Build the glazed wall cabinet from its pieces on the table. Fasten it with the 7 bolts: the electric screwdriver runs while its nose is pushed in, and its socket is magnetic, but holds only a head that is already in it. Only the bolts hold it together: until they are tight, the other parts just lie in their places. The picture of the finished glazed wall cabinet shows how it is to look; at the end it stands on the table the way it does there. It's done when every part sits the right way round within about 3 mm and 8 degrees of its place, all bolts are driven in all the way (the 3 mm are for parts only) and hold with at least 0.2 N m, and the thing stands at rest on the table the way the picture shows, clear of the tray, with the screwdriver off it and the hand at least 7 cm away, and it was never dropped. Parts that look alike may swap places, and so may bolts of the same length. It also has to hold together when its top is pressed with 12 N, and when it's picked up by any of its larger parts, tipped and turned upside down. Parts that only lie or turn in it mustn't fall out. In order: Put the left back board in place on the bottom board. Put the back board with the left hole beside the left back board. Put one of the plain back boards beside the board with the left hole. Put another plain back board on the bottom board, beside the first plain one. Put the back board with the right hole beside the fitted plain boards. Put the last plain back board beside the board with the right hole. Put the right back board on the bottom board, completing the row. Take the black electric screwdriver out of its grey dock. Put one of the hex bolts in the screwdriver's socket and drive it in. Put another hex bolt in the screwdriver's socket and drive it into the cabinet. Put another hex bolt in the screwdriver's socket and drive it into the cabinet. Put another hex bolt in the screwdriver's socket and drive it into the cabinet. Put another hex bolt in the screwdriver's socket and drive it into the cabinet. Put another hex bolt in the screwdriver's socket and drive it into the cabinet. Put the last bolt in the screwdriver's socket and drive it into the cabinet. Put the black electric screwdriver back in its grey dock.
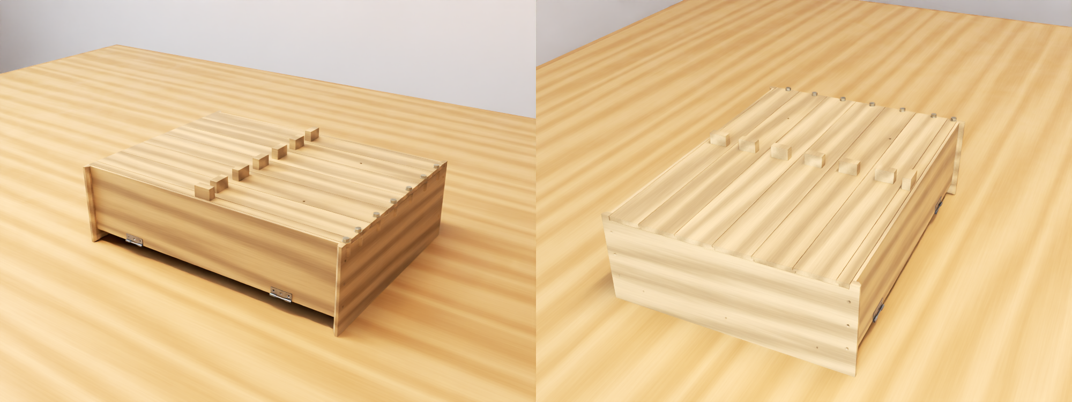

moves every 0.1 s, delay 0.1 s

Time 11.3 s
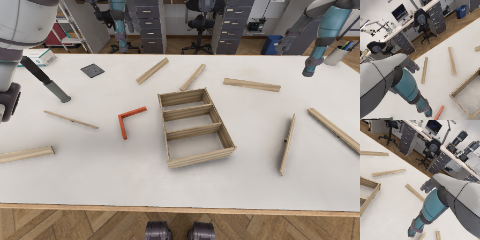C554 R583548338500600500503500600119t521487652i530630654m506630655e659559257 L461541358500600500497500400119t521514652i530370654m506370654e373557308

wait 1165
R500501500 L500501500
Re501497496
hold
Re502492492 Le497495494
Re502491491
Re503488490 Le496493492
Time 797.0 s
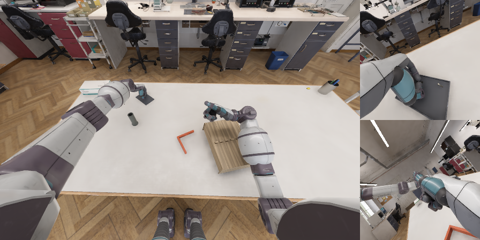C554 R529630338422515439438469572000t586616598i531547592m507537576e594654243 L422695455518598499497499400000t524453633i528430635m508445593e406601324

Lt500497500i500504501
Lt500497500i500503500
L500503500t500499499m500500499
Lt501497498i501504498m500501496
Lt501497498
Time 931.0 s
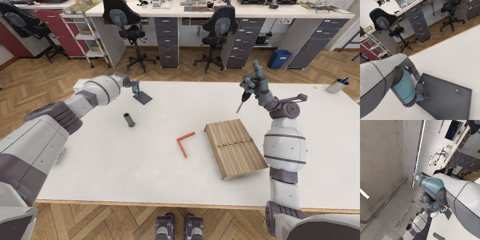C554 R564587358405473486490485598000t586616598i531546590m507537575e597652238 L411680450509600500512499401001t524458633i527426635m509446593e388593315

hold
hold
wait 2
L502500501
L506500502
L509501503
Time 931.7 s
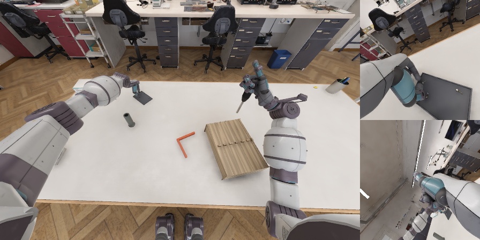C554 R564587358405473486490485598000t586616598i531546590m507537575e597652238 L412680450509600500511499401001t524458633i527426635m509446593e389594315

R500499500 L509503502
L506504501
L503506501
L501506500
L501506500
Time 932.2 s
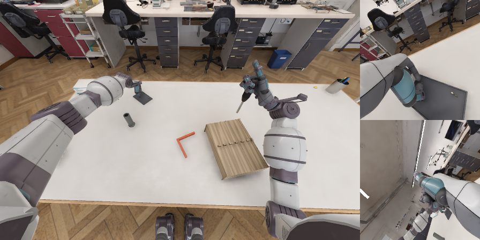C554 R564587358405473486490485598000t586616598i531546590m507537575e597652238 L415682451509600500511499401001t524458633i527426635m509446593e392595316

L500503500501500500500
L499502500
hold
hold
hold
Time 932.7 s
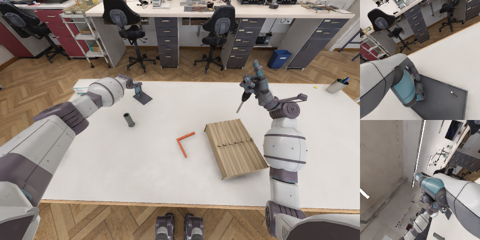C554 R564587358405473486490485598000t586616598i531546590m507537575e597652238 L415683451509600501511500401001t524458633i527426635m509446593e392595316

L500501500i499500500
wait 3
L500502500
L500503500
L500504500
hold
hold
Lt500499500
Lt500496500i500503501
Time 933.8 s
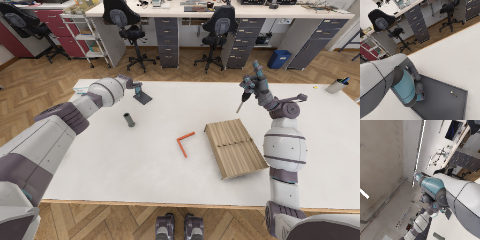C554 R564587358405473486490485598000t586616598i531546590m507537575e597652238 L415684451509600501511500401001t524458633i527426635m509446593e392596316

Lt500495500i500504501
Li500504500
Lt500496500i501505500
Lt500497500i501505500
Lt500496500i501505500
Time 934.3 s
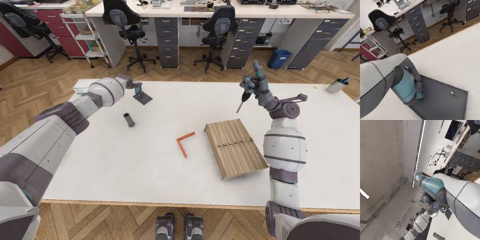C554 R564587358405473486490485598000t586616598i531546590m507537575e597652238 L415683451509600502511501401000t524452633i527431636m509446593e392595316

Lt500500499i500501499
Lt500498498i500503498m500500498
Lt501496498i501504498m500501496
Li501504499
Lm500500496
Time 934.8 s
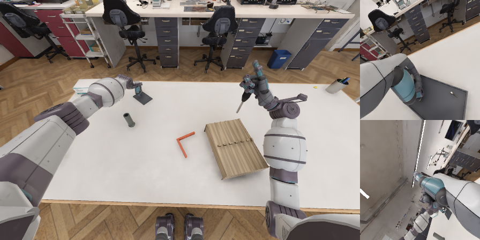C554 R564587358405473486490485598000t586616598i531546590m507537575e597652238 L415684451509600502511501401000t524450633i528434635m509447590e392596316

Lm500500496
Lm500500496
Lm500500496
Lm500500496
Lm500500496
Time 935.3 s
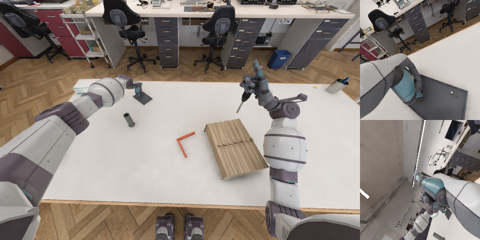C554 R564587358405473486490485598000t586616598i531546590m507537575e597652238 L415684451509600502511501401000t524450633i528434635m509446583e392596316

Lm500500497
Lm500499497
hold
Lm500498498
hold
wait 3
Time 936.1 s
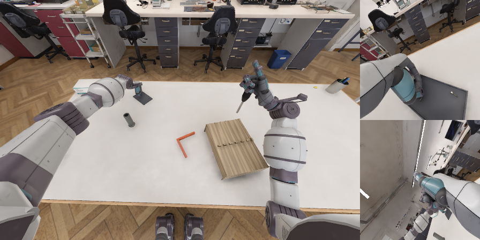C554 R564587358405473486490485598000t586616598i531546590m507537575e597652238 L415684451509600502511500401000t524450633i528434635m509444578e392596316

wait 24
L500502499
L500500499
L499497499
L499492500
L501488499500501500500
L504485497501502501500
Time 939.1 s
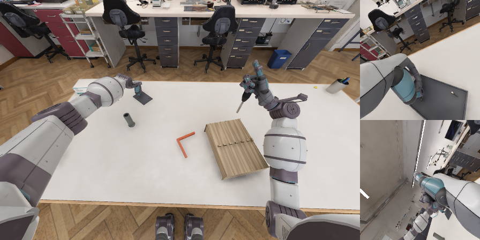C554 R564586358405473486490485598000t586616598i531546590m507537575e597652238 L415681450509600501511500401000t524450633i528434635m509444578e390594316

L508485493503504502500
L513485488505507503500
L519487482507510504500e471498482
L523489476509513505500
L526490472510515505500
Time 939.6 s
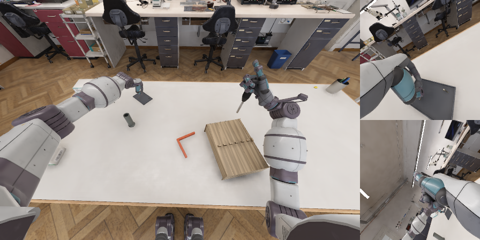C554 R564586358405473486490485598000t586616598i531546590m507537575e597652237 L422673444503599510497511401000t524450633i528434635m509444578e378593308

R499498500500500499500 L528490471511516506500
L528490471512516506500
L529491471511516506500
L528489472511516506500
L527489473511517506500
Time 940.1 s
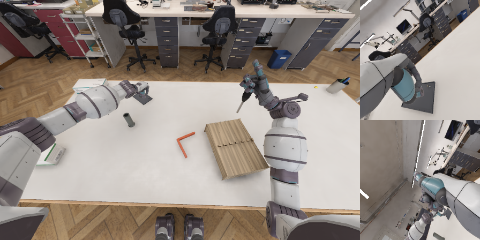C554 R564586358405473486490485598000t586616598i531546590m507537575e597652238 L435667430497595530469528409000t524450633i528434635m509444578e367595297

R500500499 L526491472511517506500
L525490472512516506500
L526490471512516505500e488503482
L527491471512516506500
L528491472511516506500
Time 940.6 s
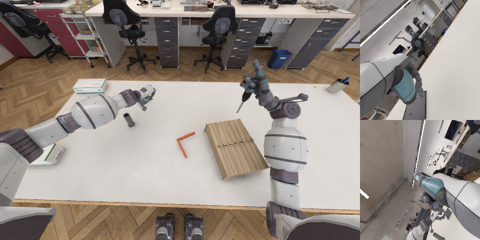C554 R564586358405473486490485598000t586616598i531546590m507537575e597652238 L449661417499587550442540429000t524450633i528434635m509444578e360598288

L527493472511516506500
L526491473512516506500
L526492471512516506500
R498499500 L526491471513515505500
R493498499500499499500 L526491471514514504500
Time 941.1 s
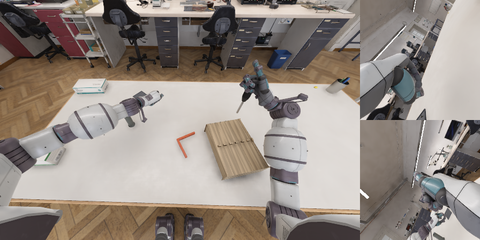C554 R564586358405473486490485598000t586616598i531546590m507537575e597652237 L462656403506574567422545456000t524450633i528434635m509444578e357601280

R484496497500497499500 L526492470515513503500
R473494495500496499500 L527492471516512501500t501496498i500503499
R462492494501494500500 L526492471517511500500
R453491492501493500500 L526493472518511500500
R447490491501492500500 L526492473518511500500
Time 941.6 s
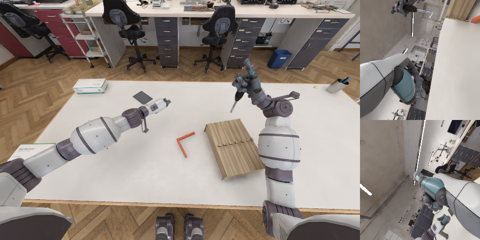C554 R550583356406473478482485597000t586616598i531546590m507537575e593653240 L476651389519554582415550487000t524450633i528434635m509444578e360617265

R446490491500491499500 L527492473518511500500
R447489491500491499500 L527491473518511500500
R447490491500491499500 L526492473519511500500
R445490491501491500500 L525493473518511500500
R444490491501492500500 L525494473518511500500
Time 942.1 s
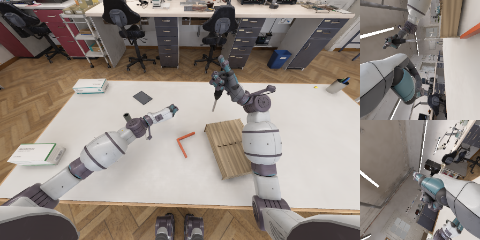C554 R523579351411472464467484593000t586616598i531546590m507537575e585654246 L489646375536527589415549519000t524450633i528434635m509444578e372634249

R447489491501492500500 L526492474518510500500
R453491492500493499500 L527493473518510500500e527524481
R463493494500494499500 L529492473518511501500
R474495496 L528491474518512501500
R485496498501498499500 L526490478517511500500
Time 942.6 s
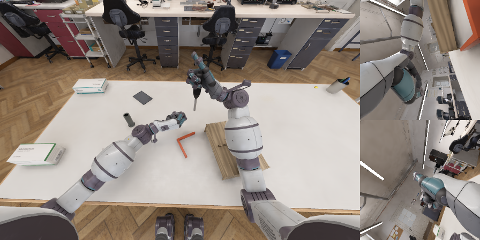C554 R501574347416472454457484589000t586616598i531546590m507537575e578655253 L504640361552500586421538548000t524450633i528434635m509444578e383644241

R493498499 L525490482514509500500
L523489489511508500500
L518489496508506500500
L513491501505504500500
L509493503
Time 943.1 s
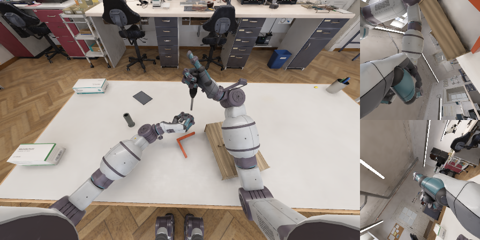C554 R500574347416472453456484588000t586616598i531546590m507537575e577655254 L514635356561485577427528563000t524450633i528434635m509444578e389647244

L505495503
hold
L500499500
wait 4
L500500500501500500500
hold
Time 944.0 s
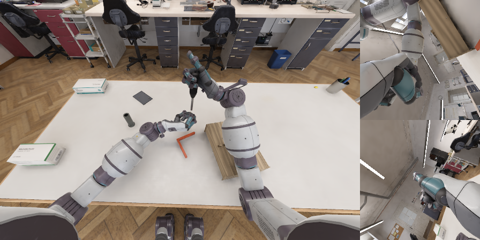C554 R500574347416472453456484588000t586616598i531546590m507537575e577655254 L515633357562485577428528563000t524450633i528434635m509444578e390647246

hold
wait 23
L500498500498503500500
L500497500497506499500
L499496502496510499500
L500496501494513498500
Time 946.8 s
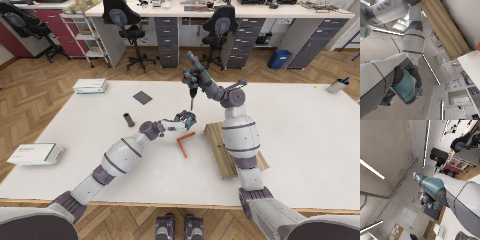C554 R500574347416472453456484588000t586616598i531546590m507537575e577655254 L515633357566486574431529567000t524450633i528434635m509444578e388645249

L499494502493514498500
L500495502493514498500
R500500499 L500496502495513498500
L501496501496511498500
L500497501497507499500
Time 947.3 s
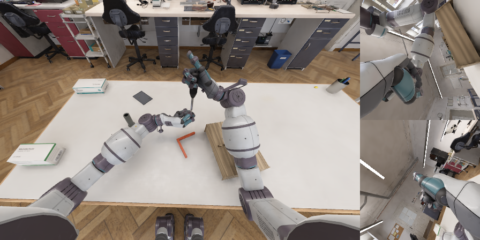C554 R500574347416472453456484588000t586616598i531546590m507537575e577655253 L516631357580490559449539577000t524450633i528434635m509444578e387641261

L501496501
hold
L501497499
L501498498t500496497
L502498498
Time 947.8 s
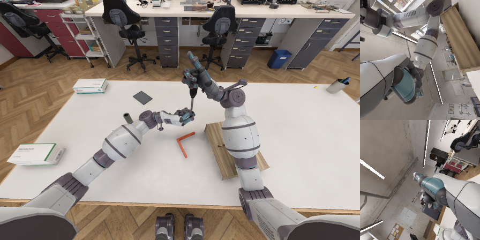C554 R500574347416472453456484588000t586616598i531546590m507537575e577655253 L516629357583491555452541578000t525450633i528434635m509444578e387640263

L502499498
hold
L500499500503500504500i500502499
L499499500506499509500
L498498501509499513500
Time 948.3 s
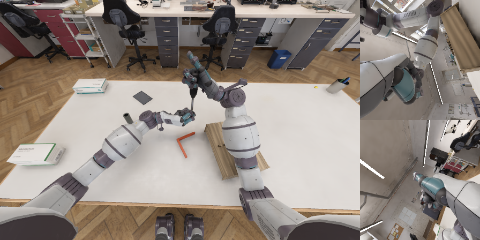C554 R500574347416473453456484588000t586616598i531546590m507537575e577655253 L517629356583492555451537579000t524450633i528434635m509444578e385638264

L498498501509499514500
L498498501509499514500
L499499501509499513500
L499499501507500510500
L499499500504500507500
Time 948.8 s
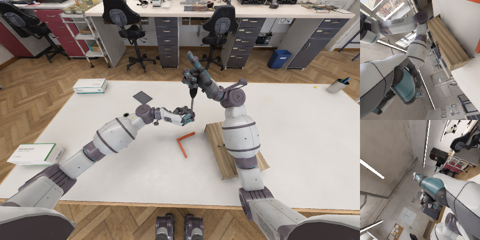C554 R500574347416473453456484588000t586616598i531546590m507537575e577655253 L516629357582501557443512582000t524450633i528434635m509444578e376628271

R500499500500500500500 L499501501502500504500
L499502500502500503500
L500505500
L500505500
L500508500
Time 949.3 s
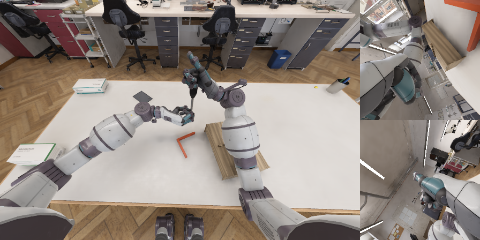C554 R500574347416472453456484588000t586616598i531545590m507537575e577655253 L516630357582504557443506582000t524450633i528434635m509444578e375626272

L499508500
L500506500t501498500m500500501
L500503500i501502499
hold
Li501503498
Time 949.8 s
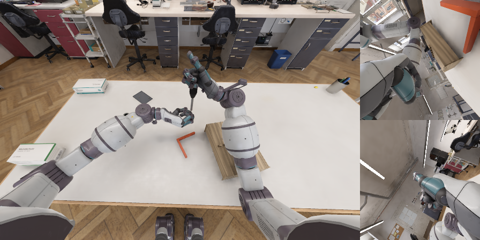C554 R500574347416472453456484588000t586616598i531545590m507537575e577655253 L516633357582504557443506582000t524448632i528435635m509444579e375627271

Lt500498499m500500499
Li500503499
hold
hold
hold
Lt501497499
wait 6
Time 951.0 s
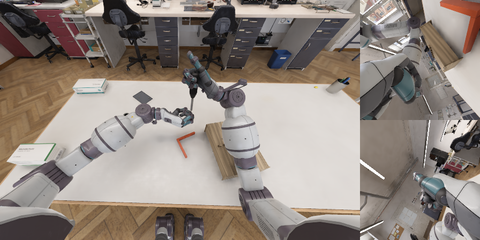C554 R500574347416472453456484588000t586616598i531545590m507537575e577655253 L516633357582504557443506582000t524448632i528435635m509444578e375627271

hold
hold
hold
hold
hold
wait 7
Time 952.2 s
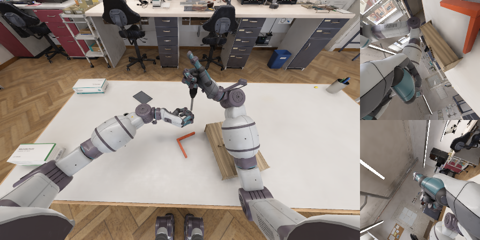C554 R500574347416472453456484588000t586616598i531545590m507537575e577655253 L516633357582504557443506582000t524448632i528435635m509444578e375627271

hold
hold
hold
hold
hold
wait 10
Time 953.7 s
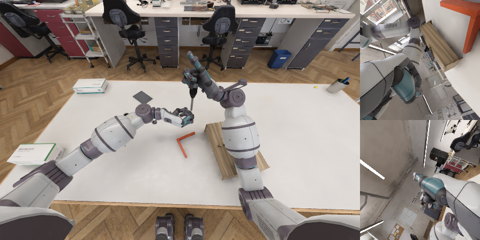C554 R500574347416472453456484588000t586616598i531545590m507537575e577655253 L516633357582504557443506582000t524448632i528435635m509444578e375627271

hold
hold
hold
hold
hold
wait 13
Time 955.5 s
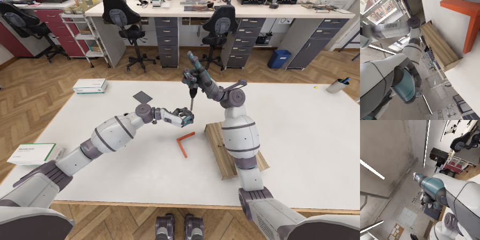C554 R500574347416472453456484588000t586616598i531545590m507537575e577655253 L516633357582504557443506582000t524448632i528435635m509444578e375627271

hold
hold
hold
hold
hold
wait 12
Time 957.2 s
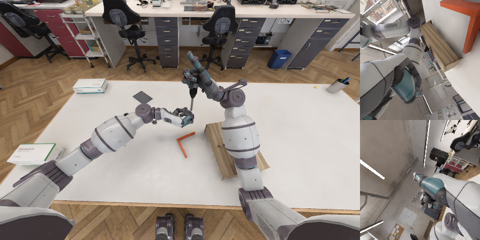C554 R500574347416472453456484588000t586616598i531545590m507537575e577655253 L516633357582504557443506582000t524448632i528435635m509444578e375627271

hold
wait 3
L497500497t500499499i500501498m500500502
L493499494t500505500i499496499m500501507
L488499490t500510501i499491500m500503510
L483499487t500503501i499496501m500502510
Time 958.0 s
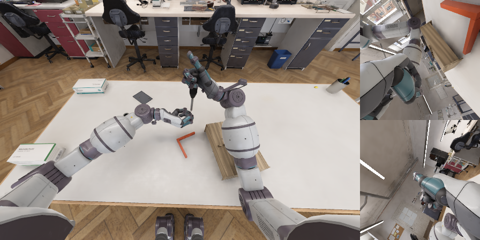C554 R500574347416472453456484588000t586616598i531545590m507537575e577655253 L514633356582504557443506582000t524450632i528433634m509445583e373627269

R504498500 L483500490499499499500t500503501i499497501m499499508
R510496500 L488500496497498499500t500503500i499497500m499499505
R521495501501499499500 L490501501495495498500
R532494503501498499500 L488502504493492497500i500498500m500500501
R543495504501498499500 L484505505490489496500
